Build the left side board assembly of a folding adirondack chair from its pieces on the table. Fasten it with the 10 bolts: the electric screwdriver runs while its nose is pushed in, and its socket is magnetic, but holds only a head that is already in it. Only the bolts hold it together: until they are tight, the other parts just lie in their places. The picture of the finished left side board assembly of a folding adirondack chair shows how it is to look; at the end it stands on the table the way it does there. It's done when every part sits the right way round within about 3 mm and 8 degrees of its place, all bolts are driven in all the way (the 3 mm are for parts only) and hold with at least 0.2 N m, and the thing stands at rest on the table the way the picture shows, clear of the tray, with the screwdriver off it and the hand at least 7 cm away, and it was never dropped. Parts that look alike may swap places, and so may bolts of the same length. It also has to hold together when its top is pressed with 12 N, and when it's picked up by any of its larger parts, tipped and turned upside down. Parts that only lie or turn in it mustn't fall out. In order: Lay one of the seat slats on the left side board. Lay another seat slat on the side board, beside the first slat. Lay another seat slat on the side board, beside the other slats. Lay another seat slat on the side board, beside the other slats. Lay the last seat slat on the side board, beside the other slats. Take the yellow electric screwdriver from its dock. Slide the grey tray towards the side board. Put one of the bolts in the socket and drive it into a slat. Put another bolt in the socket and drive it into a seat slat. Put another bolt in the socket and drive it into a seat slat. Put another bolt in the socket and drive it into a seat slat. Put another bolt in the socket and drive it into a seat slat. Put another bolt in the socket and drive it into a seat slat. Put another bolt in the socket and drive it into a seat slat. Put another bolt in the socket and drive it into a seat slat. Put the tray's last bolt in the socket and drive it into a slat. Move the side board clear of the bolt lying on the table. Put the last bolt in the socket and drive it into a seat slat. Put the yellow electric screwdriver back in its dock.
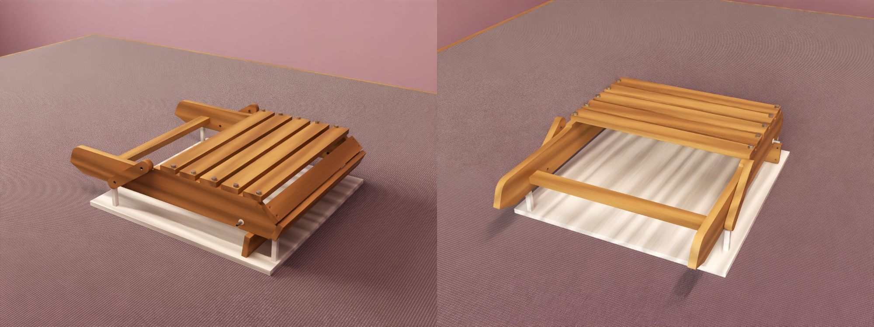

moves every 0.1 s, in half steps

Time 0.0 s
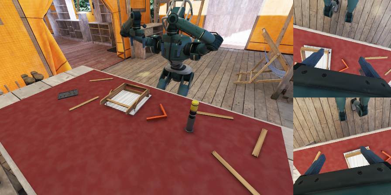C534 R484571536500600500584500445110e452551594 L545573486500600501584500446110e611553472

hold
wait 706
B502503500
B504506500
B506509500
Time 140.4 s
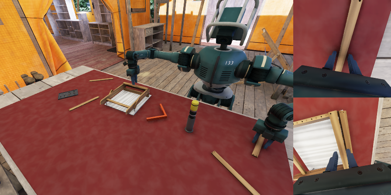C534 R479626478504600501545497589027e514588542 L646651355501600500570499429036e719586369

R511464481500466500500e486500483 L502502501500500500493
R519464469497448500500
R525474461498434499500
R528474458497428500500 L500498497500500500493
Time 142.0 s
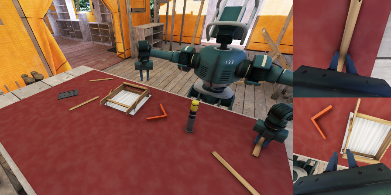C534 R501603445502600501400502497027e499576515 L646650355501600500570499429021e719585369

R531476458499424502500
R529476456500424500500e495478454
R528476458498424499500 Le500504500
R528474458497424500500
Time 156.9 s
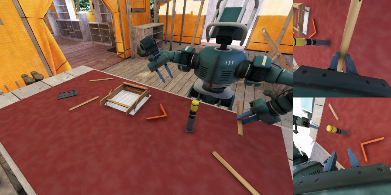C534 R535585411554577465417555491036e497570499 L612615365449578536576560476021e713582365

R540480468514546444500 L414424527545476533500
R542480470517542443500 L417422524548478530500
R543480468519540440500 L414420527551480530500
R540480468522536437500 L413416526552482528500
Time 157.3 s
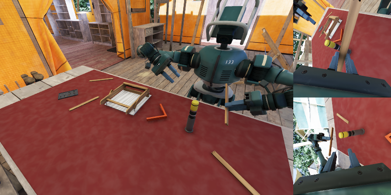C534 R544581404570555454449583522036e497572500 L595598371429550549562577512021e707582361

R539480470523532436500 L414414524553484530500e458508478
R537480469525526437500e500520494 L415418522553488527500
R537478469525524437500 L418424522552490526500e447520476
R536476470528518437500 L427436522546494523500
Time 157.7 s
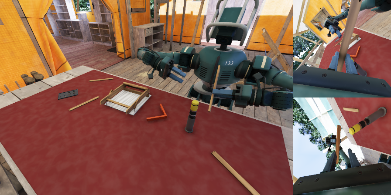C534 R551576397580528447496590543036e496576499 L577582376418516556546576546021e697586356

R539470473529514435500 L437444522538496520500
R539478473526510441500 L452468517525498514500
R535482474523508448500 L467482511515498507500
R532488478515504463500 L482494509
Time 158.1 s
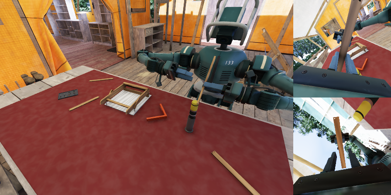C534 R559572391583505445534575557036e496579495 L568576379417500556539571559021e688589354

R532492480509500477500 L491498508
R528496482505500488500
R523498485 L499500502
R518498489
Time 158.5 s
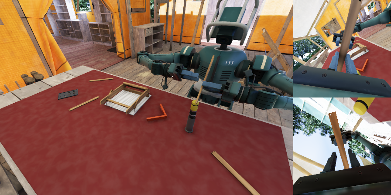C534 R564571387583500445540570560036e496580490 L567576380417500556539571559021e687589353

R511498493
R505500497
R501500498
hold
hold
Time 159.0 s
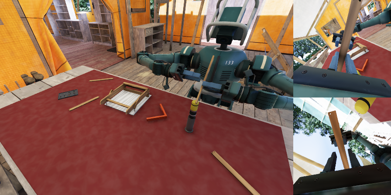C534 R565571387583500444540570559036e496580488 L567576380417500556539571559021e686589353

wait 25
R504498498
R510498495500498500500
R518498491
R519500490499498502500
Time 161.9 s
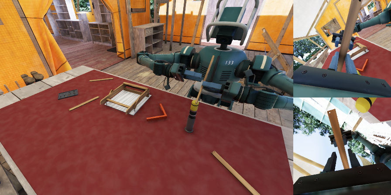C534 R567570386584500445539570560036e496580486 L567576380417500556539571559021e687589353

R516500490
R512500492
R508498494
R505500497
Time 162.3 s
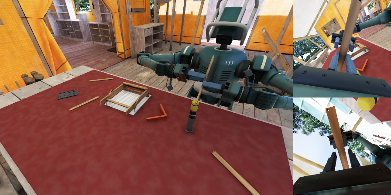C534 R570570384584500446538571559036e496579483 L567576380417500556539571559021e687589353

R503500497
hold
hold
R500500500500500500493
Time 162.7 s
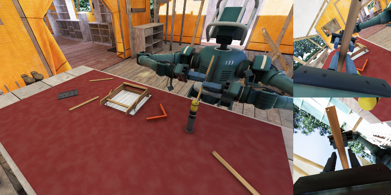C534 R570570383584500446538571559036e496579483 L567576380417500556539571559021e687589353

hold
R500500500500500500493
R502500501500500500493
hold
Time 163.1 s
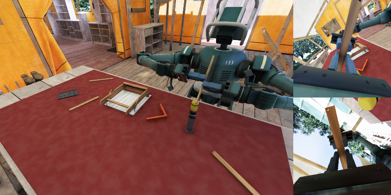C534 R570570384584500446538571560022e496579483 L567576380417500556539571559021e687589353

R500500500500500500493
hold
R500500500500500500493
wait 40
L500500500500500500514
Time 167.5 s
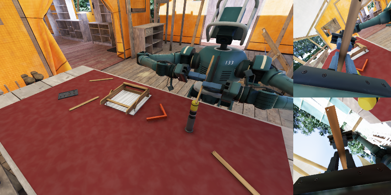C534 R570570384584500446538571560021e496579483 L567576380417500556539571559021e687589353

L500500500500500500511
hold
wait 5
L501500498
L507500495
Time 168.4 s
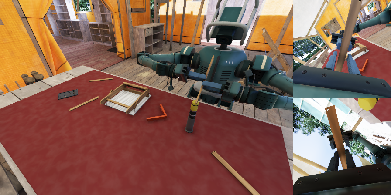C534 R570570384584500446538571560021e496579483 L567576380417500556539571559032e687589353

R497500500 L515502489
R495500503 L524504481498500499500
R489502509503500500500 L530512471495500493504e526486506
R478508520507498504500e499488528 L533528458493500484500
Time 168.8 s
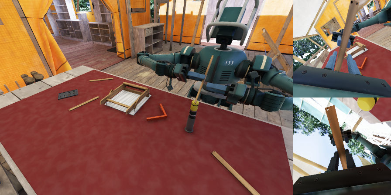C534 R569570384584501446538570560021e496580484 L572577376417502556541571558033e691589354

R460518534516498509500 L534544448489500472500
R444524550524500515500 L531560439484500460500
R434536562531500519500 L530574434479498451500
R425540570537500521500 L530582428477496447500e488454498
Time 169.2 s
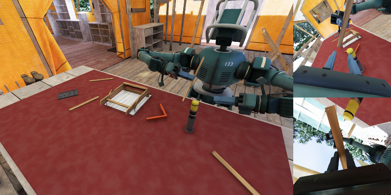C534 R559576394583517447532563571021e496575496 L578588363421529554558564551036e693583355

R422544573539500522500 L529584425477496447500
R421548575539500525500 L532586422476496445500
R422554570539502525500 L532588422474494444500
R419550570539504525500 L533586421473492445500
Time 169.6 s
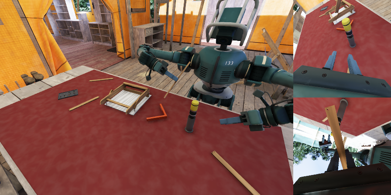C534 R543585409578543455524546586021e498573509 L585606347438566543578545543036e687575354

R419548570539506525500 L534584424473492448500e454470495
R418546572539506525500 L536582423473492448500
R418542572539506525500 L535578422470492448500
R419540573538508527500 L536576420470492448500
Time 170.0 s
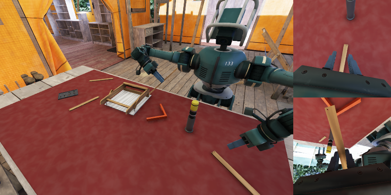C534 R526595425567567467523525594021e500575516 L592623331466591524588522542036e677570353

R419542573536508528500 L534572424472492453500
R418544575536508528500 L531564432475492458500
R417544576536510528500 L524550447479494466500
R418542578535512530500 L514534465485496477500
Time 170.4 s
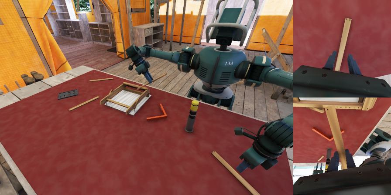C534 R509604440550585482526504596021e501577520 L598636317494600506590503544036e665570353

R418544578534512531500 L508520481492498488500
R421550575532510530500 L504508493495498496500
R421558572531510529500
R422560567528510529500
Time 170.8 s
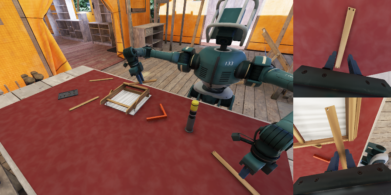C534 R493614456531595500535489593021e503581525 L599638314500600502589500546036e662571353

R424556564527510530500
R433550561524510528500
R444542550517508523500
R462528533513506516500
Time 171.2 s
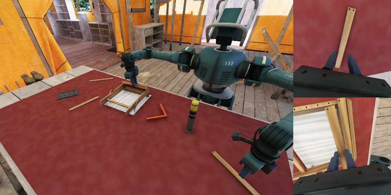C534 R479625469514598514545481587021e505584528 L599638314499600502589500546036e662571353

R479514519508502509500
R491506508
R497502503502500501500
hold
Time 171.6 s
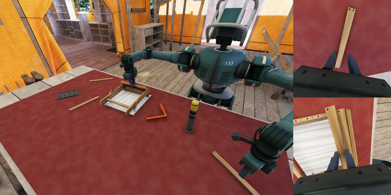C534 R476627472510598518547480586021e505584529 L599638314499600502589500546036e662571353

hold
hold
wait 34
R500504497
R500510497501500498500
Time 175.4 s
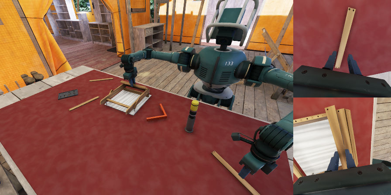C534 R476627472510598518547480586021e505584529 L599638314499600502589500546036e662571353

R501516498
R500518500503500500500
R500518500503500500500
R498514499
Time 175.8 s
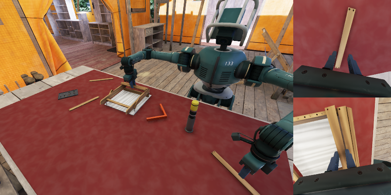C534 R476631471511597520547478585021e504584528 L599638314499600502589500546036e662571353

R498510499
R500506500
R503504500
R502504501
